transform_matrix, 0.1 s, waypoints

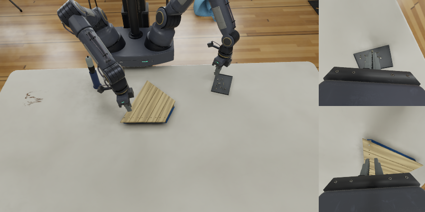R 551 1 104, -1 14 -99, -100 -9 0, 14. L 293 459 65, 1 -15 -99, -75 65 -11, 2. Base. Camera 1290 173 1011, -63 -2 -77, 1 100 -4
right matrix: 0.089 -0.996 -0.013 0.551 -0.986 -0.090 0.144 0.001 -0.144 0.000 -0.990 0.104; gripper: 0.014
left matrix: -0.657 -0.754 0.010 0.293 -0.746 0.648 -0.150 0.459 0.106 -0.106 -0.989 0.065; gripper: 0.002
base: 0.000 0.000 0.000

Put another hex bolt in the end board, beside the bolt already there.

right matrix: 0.095 -0.995 -0.011 0.531 -0.985 -0.095 0.144 0.061 -0.144 -0.003 -0.990 0.124
left matrix: -0.540 -0.841 0.031 0.343 -0.782 0.488 -0.388 0.399 0.311 -0.234 -0.921 0.065; gripper: 0.000
